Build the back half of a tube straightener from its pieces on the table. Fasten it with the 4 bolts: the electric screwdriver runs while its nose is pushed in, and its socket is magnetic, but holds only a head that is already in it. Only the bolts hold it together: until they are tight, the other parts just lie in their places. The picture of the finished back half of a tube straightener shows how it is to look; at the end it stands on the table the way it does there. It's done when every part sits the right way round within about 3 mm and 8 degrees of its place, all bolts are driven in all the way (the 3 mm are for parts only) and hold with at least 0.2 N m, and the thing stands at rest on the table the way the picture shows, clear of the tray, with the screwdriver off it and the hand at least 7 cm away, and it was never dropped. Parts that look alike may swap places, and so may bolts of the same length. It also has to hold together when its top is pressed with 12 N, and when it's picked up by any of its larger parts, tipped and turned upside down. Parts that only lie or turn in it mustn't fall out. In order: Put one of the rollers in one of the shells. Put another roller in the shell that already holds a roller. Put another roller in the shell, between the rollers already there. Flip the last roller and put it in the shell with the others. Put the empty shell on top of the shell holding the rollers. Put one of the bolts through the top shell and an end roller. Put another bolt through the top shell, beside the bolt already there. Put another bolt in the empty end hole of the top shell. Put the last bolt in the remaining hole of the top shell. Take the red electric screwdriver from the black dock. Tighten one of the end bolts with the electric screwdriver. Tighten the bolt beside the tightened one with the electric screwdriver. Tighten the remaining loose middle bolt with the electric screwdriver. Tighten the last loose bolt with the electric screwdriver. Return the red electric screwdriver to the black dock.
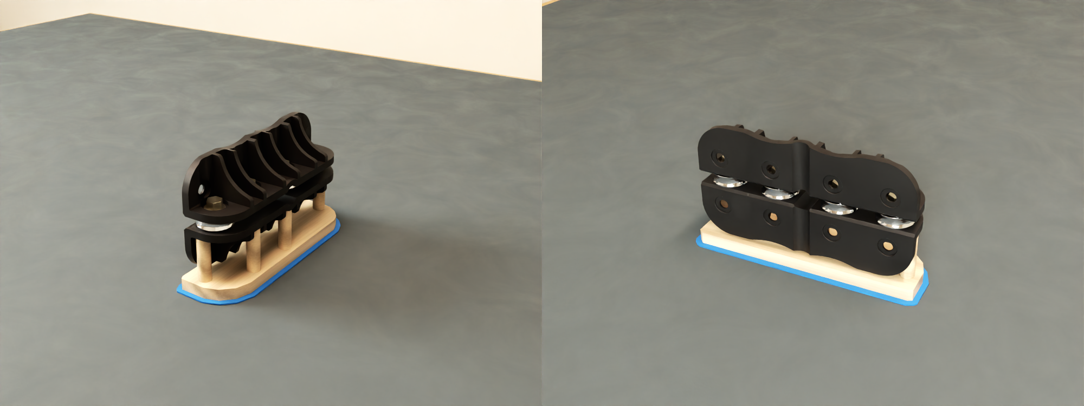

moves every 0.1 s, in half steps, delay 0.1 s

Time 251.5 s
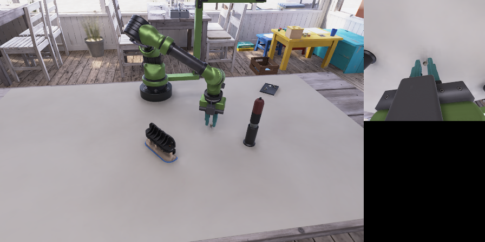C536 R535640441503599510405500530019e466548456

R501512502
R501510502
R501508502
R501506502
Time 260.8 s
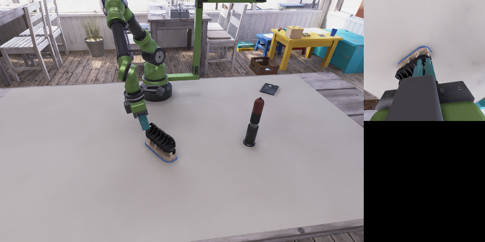C536 R470628421517599503475501597009e443530482

R500504500
hold
hold
hold
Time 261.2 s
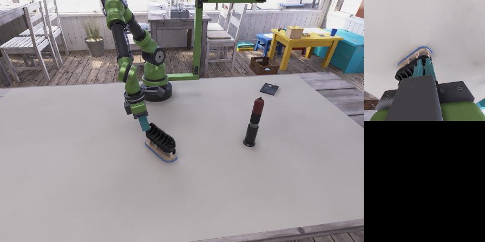C536 R470629421517599503475501597009e443531482

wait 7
R500500500500500500515
R500500500500500500504
hold
hold
hold
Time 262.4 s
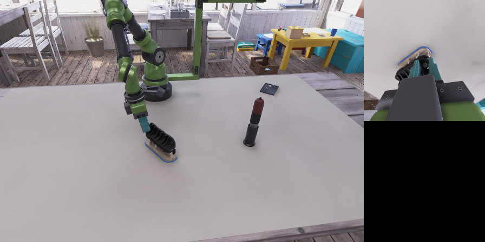C536 R470629421517599503475501597021e443531482

hold
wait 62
R500496500
R500484500
R501474502
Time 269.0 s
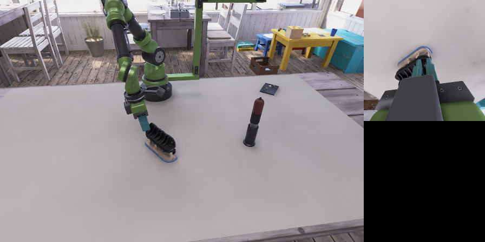C536 R470628421517599504474501597013e443531482

R507470507
R521474517
R543482531500496497500
R564490543500494497506
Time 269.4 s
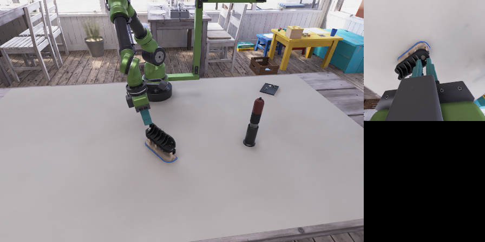C536 R475622424517598504474501596013e446527487

R577496551502496496500
R584498558502496496500
R587500561502494496500e529484521
R587502561502494496500
